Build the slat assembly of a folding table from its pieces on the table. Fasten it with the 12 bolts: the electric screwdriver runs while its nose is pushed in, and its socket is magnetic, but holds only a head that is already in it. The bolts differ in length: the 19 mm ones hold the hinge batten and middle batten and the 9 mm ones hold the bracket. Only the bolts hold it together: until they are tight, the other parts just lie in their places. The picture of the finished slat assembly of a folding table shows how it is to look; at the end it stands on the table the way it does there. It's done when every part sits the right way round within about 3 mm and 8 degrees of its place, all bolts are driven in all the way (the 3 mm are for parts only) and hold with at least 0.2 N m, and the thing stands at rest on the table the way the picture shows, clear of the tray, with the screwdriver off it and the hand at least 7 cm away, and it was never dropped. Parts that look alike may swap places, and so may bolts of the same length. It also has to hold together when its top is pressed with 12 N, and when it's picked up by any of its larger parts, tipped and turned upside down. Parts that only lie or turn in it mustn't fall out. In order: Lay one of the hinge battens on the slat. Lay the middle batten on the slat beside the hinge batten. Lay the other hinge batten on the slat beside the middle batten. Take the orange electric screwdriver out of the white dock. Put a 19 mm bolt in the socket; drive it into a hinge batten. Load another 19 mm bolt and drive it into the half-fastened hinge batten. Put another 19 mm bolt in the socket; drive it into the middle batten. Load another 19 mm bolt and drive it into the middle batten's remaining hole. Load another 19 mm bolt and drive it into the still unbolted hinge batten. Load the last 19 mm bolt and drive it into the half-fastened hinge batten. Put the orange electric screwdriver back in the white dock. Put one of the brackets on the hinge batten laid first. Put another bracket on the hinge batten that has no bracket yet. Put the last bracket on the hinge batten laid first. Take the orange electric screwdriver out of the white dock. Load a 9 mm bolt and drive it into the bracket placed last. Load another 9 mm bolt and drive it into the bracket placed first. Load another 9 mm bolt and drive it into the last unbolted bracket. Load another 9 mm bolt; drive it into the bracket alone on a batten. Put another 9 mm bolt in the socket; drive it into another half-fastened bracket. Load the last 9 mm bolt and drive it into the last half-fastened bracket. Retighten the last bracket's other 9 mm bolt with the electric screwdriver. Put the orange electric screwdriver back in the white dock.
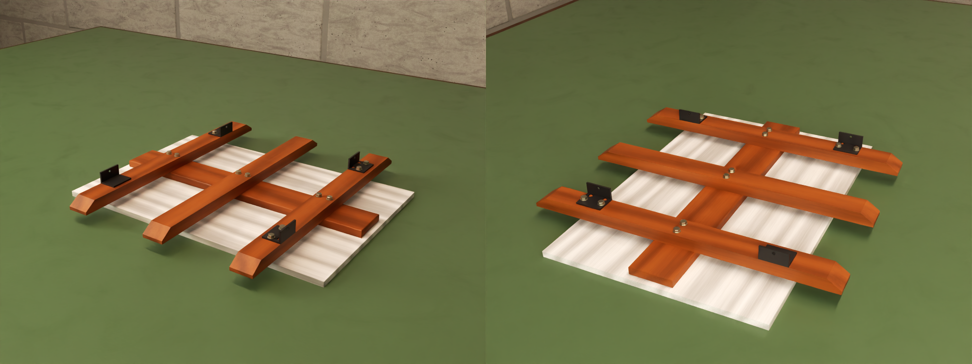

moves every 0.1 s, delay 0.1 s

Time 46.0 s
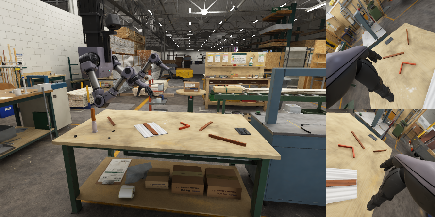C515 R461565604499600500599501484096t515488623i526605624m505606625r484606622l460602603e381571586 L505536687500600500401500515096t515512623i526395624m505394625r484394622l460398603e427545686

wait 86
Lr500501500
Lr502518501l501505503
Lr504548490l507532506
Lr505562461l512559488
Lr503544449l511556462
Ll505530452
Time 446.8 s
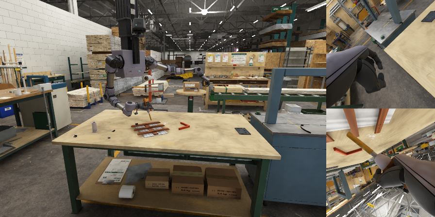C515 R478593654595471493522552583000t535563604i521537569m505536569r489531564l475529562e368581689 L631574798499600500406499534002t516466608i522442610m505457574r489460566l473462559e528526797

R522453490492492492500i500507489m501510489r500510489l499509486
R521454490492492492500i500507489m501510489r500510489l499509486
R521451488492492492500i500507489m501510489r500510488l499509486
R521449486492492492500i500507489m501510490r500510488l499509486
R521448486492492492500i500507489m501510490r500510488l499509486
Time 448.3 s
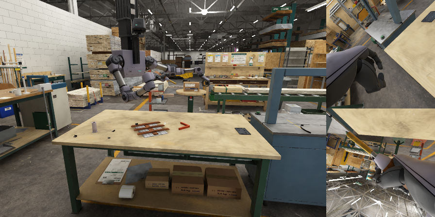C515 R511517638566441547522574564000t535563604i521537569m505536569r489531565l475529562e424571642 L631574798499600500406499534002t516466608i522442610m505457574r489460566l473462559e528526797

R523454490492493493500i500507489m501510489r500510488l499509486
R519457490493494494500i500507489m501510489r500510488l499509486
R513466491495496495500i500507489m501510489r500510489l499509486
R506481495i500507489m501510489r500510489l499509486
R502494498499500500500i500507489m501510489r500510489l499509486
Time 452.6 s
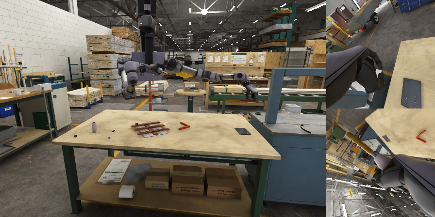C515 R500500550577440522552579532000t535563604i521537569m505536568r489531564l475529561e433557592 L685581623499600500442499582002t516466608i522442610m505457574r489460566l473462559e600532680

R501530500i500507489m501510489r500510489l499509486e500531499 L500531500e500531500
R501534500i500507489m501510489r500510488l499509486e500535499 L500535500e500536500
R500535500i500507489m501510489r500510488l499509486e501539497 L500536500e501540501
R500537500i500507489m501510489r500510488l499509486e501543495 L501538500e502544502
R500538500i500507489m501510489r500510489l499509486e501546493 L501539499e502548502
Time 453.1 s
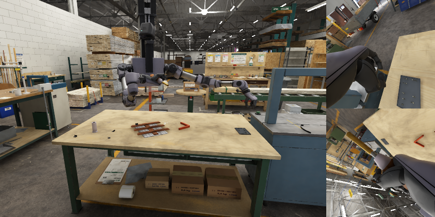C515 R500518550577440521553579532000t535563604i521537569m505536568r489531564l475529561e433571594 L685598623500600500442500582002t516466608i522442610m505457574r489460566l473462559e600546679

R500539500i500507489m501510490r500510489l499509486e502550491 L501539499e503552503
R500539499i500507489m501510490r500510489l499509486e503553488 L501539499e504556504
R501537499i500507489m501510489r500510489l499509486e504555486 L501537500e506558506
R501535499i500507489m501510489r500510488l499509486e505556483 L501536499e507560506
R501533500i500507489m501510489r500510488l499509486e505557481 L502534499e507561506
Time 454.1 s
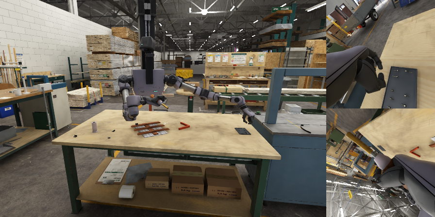C515 R500552550577440521553579532000t535563604i521537569m505536569r489531565l475529561e431601597 L685632623501600500442501581002t516466608i522442610m505457574r489460566l473462559e598575678

R500507500i500507489m501510489r500510488l499509486e506535479 L503507499e509539507
Ri500507489m501510489r500510488l499509486e505528481 Le508532506
Ri500507489m501510489r500510489l499509486e504520483 Le507524505
R501498499i500507489m501510489r500510489l499509486e504515487 Le505518504
Ri500507489m501510490r500510489l499509486e503510491 Le503512503
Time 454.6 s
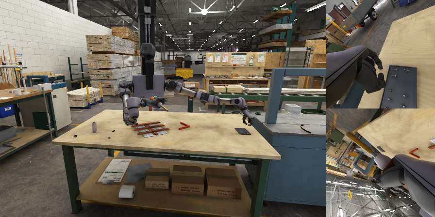C515 R500555550577440522552579532000t535563604i521537569m505536568r489531564l475529561e433611593 L685635622500600500442500582002t516466608i522442610m505457574r489460566l473462559e600585679

Ri500507489m501510490r500510489l499509486
Ri500507489m501510489r500510489l499509486
Ri500507489m501510489r500510488l499509486
Ri500507489m501510489r500510488l499509486
Ri500507489m501510489r500510488l499509486
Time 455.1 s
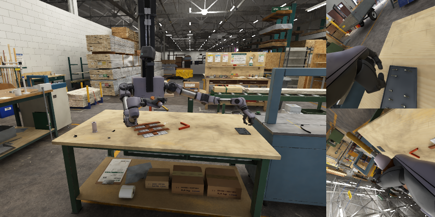C515 R500554550577440522553579532000t535563604i521537569m505536568r489531564l475529561e433612592 L685634623499600500442499582002t516466608i522442610m505457574r489460566l473462559e601587680

Ri500507489m501510489r500510489l499509486
Ri500507489m501510490r500510489l499509486
Ri500507489m501510490r500510489l499509486
Ri500507489m501510489r500510489l499509486
Ri500507489m501510489r500510489l499509486
Ri500507489m501510489r500510488l499509486
Ri500507489m501510489r500510488l499509486
Ri500507489m501510489r500510489l499509486
Ri500507489m501510490r500510489l499509486
Ri500507489m501510490r500510489l499509486
Ri500507489m501510489r500510489l499509486
Ri500507489m501510489r500510488l499509486
Ri500507489m501510489r500510488l499509486
Ri500507489m501510489r500510489l499509486
Ri500507489m501510489r500510489l499509486
Ri500507489m501510490r500510489l499509486
Ri500507489m501510490r500510489l499509486
Ri500507489m501510489r500510489l499509486
Ri500507489m501510489r500510488l499509486
Ri500507489m501510489r500510488l499509486
Ri500507489m501510489r500510488l499509486
Ri500507489m501510489r500510489l499509486
Ri500507489m501510490r500510489l499509486
Ri500507489m501510490r500510489l499509486
Ri500507489m501510490r500510489l499509486
Ri500507489m501510489r500510489l499509486
Ri500507489m501510489r500510488l499509486
Ri500507489m501510489r500510488l499509486
Ri500507489m501510489r500510489l499509486
Ri500507489m501510489r500510489l499509486
Ri500507489m501510489r500510489l499509486
Ri500507489m501510489r500510489l499509486
Ri500507489m501510490r500510489l499509486 L500501500
Ri500507489m501510490r500510489l499509486 L499507499
Ri500507489m501510489r500510488l499509486 L497515499
Ri500507489m501510489r500510488l499509486 L496523497
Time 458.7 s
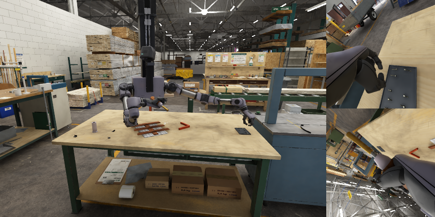C515 R500554550577440522552579532000t535563604i521537569m505536569r489531565l475529562e433612592 L685636622499600500442499582002t516466608i522442610m505457574r489460566l473462559e600588680

Ri500507489m501510489r500510488l499509486 L496529496
Ri500507489m501510489r500510489l499509486 L496529495
Ri500507489m501510490r500510489l499509486 L497524496
Ri500507489m501510490r500510489l499509486 L499516498
Ri500507489m501510489r500510489l499509486 L500510500
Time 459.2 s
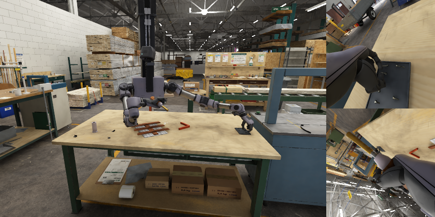C515 R500554550577440522552579532000t535563604i521537569m505536569r489531564l475529561e433612592 L683649621499600500442499582002t516466608i522442610m505457574r489460566l473462559e598593676

Ri500507489m501510489r500510489l499509486 L500506500
Ri500507489m501510489r500510489l499509486 L500505500
Ri500507489m501510489r500510488l499509486 L500503499
Ri500507489m501510489r500510488l499509486
Ri500507489m501510490r500510489l499509486 Lt500499500
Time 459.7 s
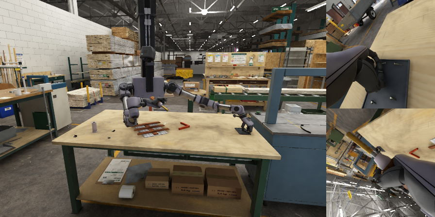C515 R500554550577440522552579532000t535563604i521537569m505536568r489531564l475529561e433612592 L683652621499600500442499582002t516466608i522442609m505457574r489460566l473462559e597594674

Ri500507489m501510490r500510489l499509486
Ri500507489m501510490r500510489l499509486
Ri500507489m501510489r500510489l499509486
Ri500507489m501510489r500510489l499509486
Ri500507489m501510489r500510488l499509486 L500501500
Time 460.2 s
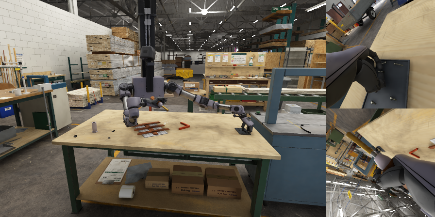C515 R500554550577440522552579532000t535563604i521537569m505536569r489531565l475529561e433612592 L683652621499600500442499582001t516465608i522442609m505457574r489460566l473462559e597594674

Ri500507489m501510489r500510488l499509486
Ri500507489m501510489r500510489l499509486 Lt499500501
Ri500507489m501510489r500510489l499509486 L499502500
Ri500507489m501510490r500510489l499509486
Ri500507489m501510490r500510489l499509486 Lt500501500
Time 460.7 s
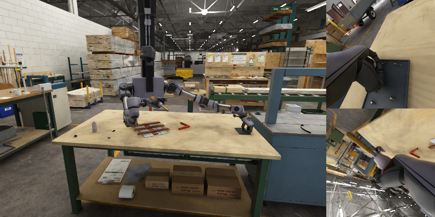C515 R500554550577440522552579532000t535563604i521537569m505536568r489531564l475529561e433612592 L683652621499600500442499582000t515465608i522442609m505457574r489460566l473462559e597594674

Ri500507489m501510489r500510489l499509486 L500501500t501498499i500502499m500500499r500500499
Ri500507489m501510489r500510489l499509486 Lt501496498i500505498m500500497r500500497l500500498
Ri500507489m501510489r500510488l499509486 Lt501494497i500506497
Ri500507489m501510489r500510488l499509486 Lt500495498m500500497r500500497l500500497
Ri500507489m501510489r500510489l499509486 Lt500496499i500503499m500500497r500500497
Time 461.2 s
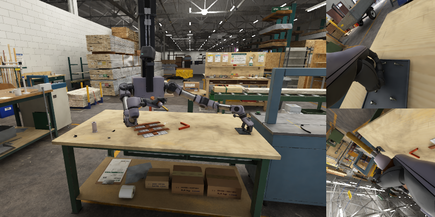C515 R500554550577440522552579532000t535563604i521537569m505536568r489531564l475529561e433612592 L683652621499600500442499582000t516460606i521447607m505456572r489460563l473462558e597594674

Ri500507489m501510490r500510489l499509486 L499501500m500500497l500500498
Ri500507489m501510490r500510489l499509486 Li500503499m500500497r500500497l500500498
Ri500507489m501510489r500510489l499509486 Lt501497500i500504499m500500497r500499497l500500498
Ri500507489m501510489r500510489l499509486 Lm500500497l500500498
Ri500507489m501510489r500510489l499509486 Lt501496499m500500497r500499498l500499498
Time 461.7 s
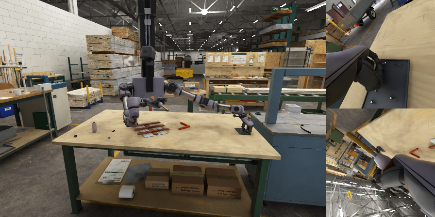C515 R501554550577440522552579532000t535563604i521537569m505536569r489531564l475529561e433612592 L683652621499600500442499582000t516459607i521447608m505456567r489460559l473462554e597594675

Ri500507489m501510489r500510489l499509486 Li500505497m500500497r500499498l500499498
Ri500507489m501510489r500510488l499509486 Lt501495498l500499498
Ri500507489m501510490r500510488l499509486 Lt501498499i500503498m500499498r500499499
Ri500507489m501510490r500510489l499509486 Li500503499m500499501r500499501l500499500
Ri500507489m501510490r500510489l499509486 Lm500500502r500500502l500500501
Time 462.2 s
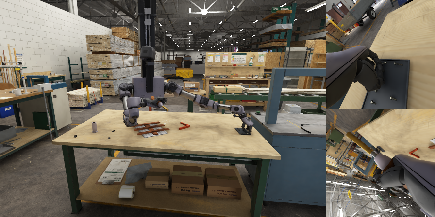C515 R501554550577440522552579532000t535563604i521537569m505536569r489531564l475529561e433612592 L683652621499600500442499582000t516459607i521447608m505456563r488458557l472461552e597594675

Ri500507489m501510489r500510489l499509486 Lm500500503l500500502
Ri500507489m501510489r500510489l499509486
Ri500507489m501510489r500510489l499509486 Lr500500501
Ri500507489m501510489r500510489l499509486 Lm500500501
Ri500507489m501510489r500510488l499509486 L499492500t501498500
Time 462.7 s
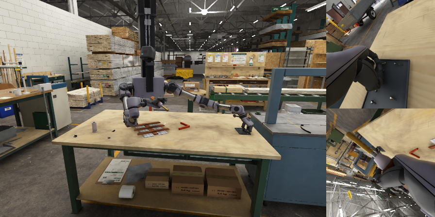C515 R501554550577440522552579532000t535563604i521537569m505536568r489531564l475529561e433612592 L683652621499600500442499582000t516460607i521448608m505456566r488458559l472461554e597594675

Ri500507489m501510489r500510488l499509486 L498479500
Ri500507489m501510490r500510489l499509486 L493470495500501499500t501497499i500503498
Ri500507489m501510490r500510489l499509486 L484468487t501496499i500504498m500500499
Ri500507489m501510490r500510489l499509486 L472477478500502500500r500500499l500500499
Ri500507489m501510489r500510489l499509486 L464487471500503501500i500504497
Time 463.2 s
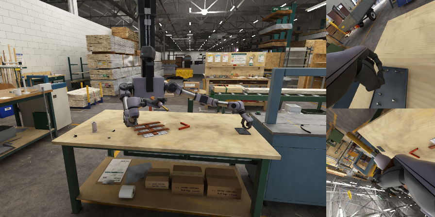C515 R501555550577440522552579532000t535563604i521537569m505536569r489531564l475529561e433612592 L679640618500600500443500582000t516459608i521448609m505456566r488458559l472461554e599591684

Ri500507489m501510489r500510489l499509486 L460495467500504501500t501495498i500505497m500500499
Ri500507489m501510489r500510489l499509486 L460496467499504500500t501497498i500504497r500500499
Ri500507489m501510489r500510489l499509486 L460496467499503500500
Ri500507489m501510489r500510488l499509486 L458497467500503501500m500500501r500500501l500500501
Ri500507489m501510489r500510488l499509486 L457497467500503501500
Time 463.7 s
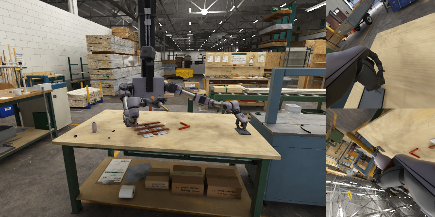C515 R501554550577440522552579532000t535563604i521537569m505536568r489531564l475529561e433612592 L659637601500600500448500585000t516459607i521448609m505456565r488458558l472461553e598593688

Ri500507489m501510489r500510489l499509486 L458497469500503500500
Ri500507489m501510490r500510489l499509486 L458495469500503500500t501497499
Ri500507489m501510490r500510489l499509486 L459494470500503500500m500500501
Ri500507489m501510490r500510489l499509486 L458493468500504500500
Ri500507489m501510489r500510489l499509486 L459494467500504500500
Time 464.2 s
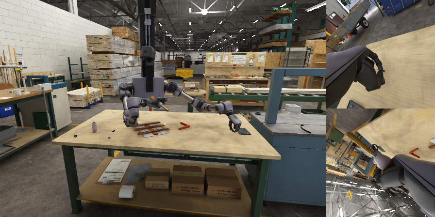C515 R500554550577440522553579532000t535563604i521537569m505536569r489531564l475529561e433612592 L637635585501600500453500588000t516459607i521448609m505456567r488458559l472461554e592606679

Ri500507489m501510489r500510489l499509486 L459494465500503500500
Ri500507489m501510489r500510489l499509486 L458493464500503500500
Ri500507489m501510489r500510489l499509486 L460494466500503500500
Ri500507489m501510489r500510488l499509486 L460495467500503500500
Ri500507489m501510489r500510488l499509486 L465496472500503500500
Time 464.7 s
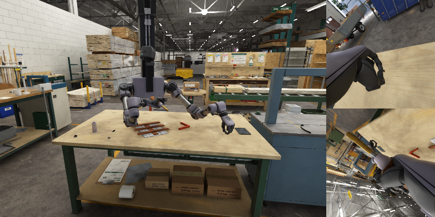C515 R500554550577440522553579532000t535563604i521537569m505536568r489531564l475529561e433612592 L617632568501600500458500591000t516459607i521448609m505456567r488458559l472461554e578618659

Ri500507489m501510490r500510489l499509486 L470496477500503500500
Ri500507489m501510490r500510489l499509486 L481497486
Ri500507489m501510490r500510489l499509486 L492499494
Ri500507489m501510489r500510489l499509486
Ri500507489m501510489r500510489l499509486
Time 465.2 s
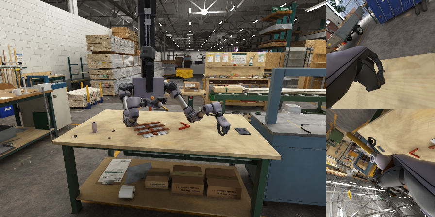C515 R500554550577440522552579532000t535563604i521537569m505536569r489531564l475529561e433612592 L606631559501600500460500592000t516459607i521448609m505456567r488458559l472461554e567622646

Ri500507489m501510489r500510489l499509486
Ri500507489m501510489r500510489l499509486
R500497500i500507489m501510489r500510489l499509486 L500498500
R500492500i500507489m501510489r500510489l499509486e500493500 L500493500e500492500
R500487500i500507489m501510490r500510489l499509486 L501487500e500486500
R500482499i500507489m501510490r500510489l499509486e500481501 L501482499e500481500
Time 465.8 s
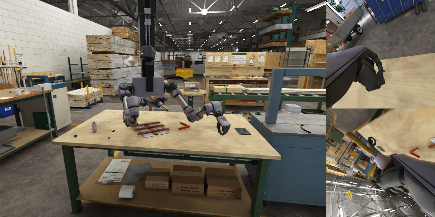C515 R500552550577440522553579532000t535563604i521537569m505536568r489531564l475529561e433611592 L606629560501600500460500592000t516459607i521448609m505456567r488458559l472461554e567621646

R501479499i500507489m501510489r500510488l499509486e500479500 L500480500e500478500
R500473500i500507489m501510489r500510488l499509486e500474500 L500475500e500474500
R500469500i500507489m501510489r500510489l499509486e500470500 L500470500e500469500
R500467500i500507489m501510489r500510489l499509486e500467501 L500467499e500466500
R501463500i500507489m501510490r500510489l499509486e500462501 L500463499e499461500
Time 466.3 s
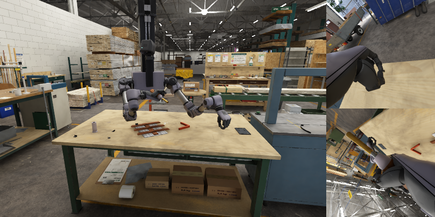C515 R500540550577440522552579532000t535563604i521537569m505536568r489531564l475529561e433600591 L606616560501600500460500592000t516459607i521448609m505456567r488458559l472461554e567609646

R501461500i500507489m501510490r500510489l499509486e499458503 L500462499e498456502
R500461499i500507489m501510489r500510489l499509486e499455505 L500462500e497453504
R500460500i500507489m501510489r500510489l499509486e498452507 L500460500e496448506
R500459500i500507489m501510489r500510489l499509486e497449510 L499460500e494444507
R500461500i500507489m501510489r500510489l499509486e497448513 L499462499e493441509
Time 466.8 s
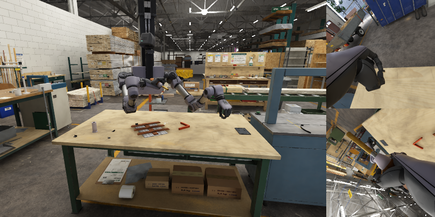C515 R500520550577440522552579532000t535563604i521537569m505536568r489531564l475529561e434583589 L607596560500600500461500592000t516459607i521448609m505456567r488458559l472461554e569594644

R500461500i500507489m501510489r500510489l499509486e496446515 L499462499i500504497e492438511
R500465500i500507489m501510490r500510488l499509486e496447518 L500465499e490437514
R500467500i500507489m501510490r500510488l499509486e495447520 L500467500e490437516
R500470500i500507489m501510490r500510489l499509486e495450521 L499472500e489439518
R500474500i500507489m501510489r500510489l499509486e495452523 L499475500e488440519
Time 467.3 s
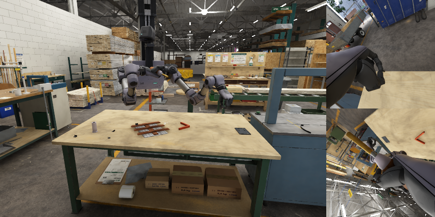C515 R500502549577440522552579532000t535563604i521537569m505536569r489531564l475529561e434567586 L607578560500600500461500592000t516459607i521448609m505456567r488458559l472461554e570579642

R500480501i500507489m501510489r500510489l499509486e494457523 L499480499e487444519
R500484501i500507489m501510489r500510489l499509486e494462523 L499484499e487449519
R500489501i500507489m501510489r500510489l499509486e495466523 L499489499e488455518
R500494500i500507489m501510489r500510489l499509486e495473521 L499496500e489463518
Ri500507489m501510489r500510489l499509486e495479518 Le490470516
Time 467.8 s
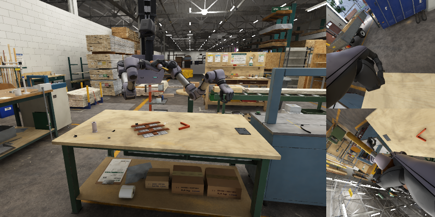C515 R500493550577440522552579532000t535563604i521537569m505536568r489531564l475529561e434556587 L606569560500600500461500592000t516459607i521448609m505456567r488458559l472461554e569568642

Ri500507489m501510490r500510489l499509486e496484515 Le492476512
Ri500507489m501510490r500510489l499509486e497488511 Le494482509
Ri500507489m501510490r500510489l499509486
Ri500507489m501510489r500510489l499509486
Ri500507489m501510489r500510488l499509486 Lt501497500
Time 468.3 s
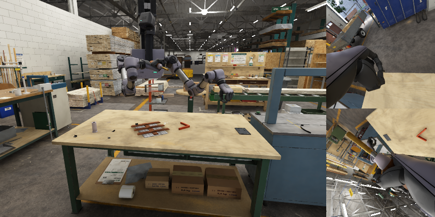C515 R500493550577440522553579532000t535563604i521537569m505536569r489531564l475529561e433551592 L606570560501600500460500592000t516459607i521448609m505456567r488458559l472461554e567560646

Ri500507489m501510489r500510488l499509486 B498499503
Ri500507489m501510489r500510489l499509486 B493497512
Ri500507489m501510489r500510489l499509486 Li500505497 B484494525
Ri500507489m501510490r500510489l499509486 B476490539
Ri500507489m501510490r500510489l499509486 B468487551
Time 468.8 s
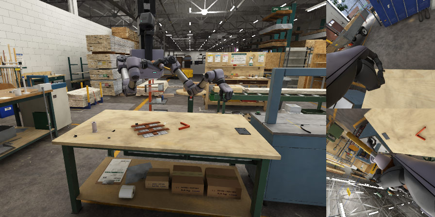C515 R504493555576440525551579534000t535563604i521537569m505536568r489531564l475529561e434551593 L609569570501600500456500590000t516459608i521447609m505456567r488458559l472461554e566561652

Ri500507489m501510490r500510489l499509486 B462484562
Ri500507489m501510489r500510489l499509486 B456481571
Ri500507489m501510489r500510489l499509486 B454479576
Ri500507489m501510489r500510489l499509486 B452478579
Ri500507489m501510489r500510489l499509486 B451477581
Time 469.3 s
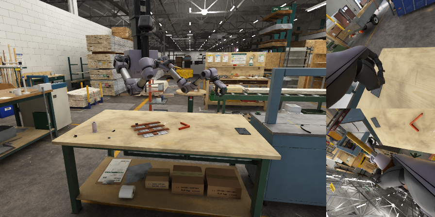C515 R517493585568440542542579545000t535563604i521537569m505536569r489531564l475529561e440551605 L616569625500600500436500577000t516459608i521448609m505456567r488458559l472461554e556561692

Ri500507489m501510489r500510489l499509486 B452478579
Ri500507489m501510489r500510488l499509486 B455480573
Ri500507489m501510489r500510488l499509486 B459482567
Ri500507489m501510489r500510489l499509486 B465485559
Ri500507489m501510490r500510489l499509486 B471488548
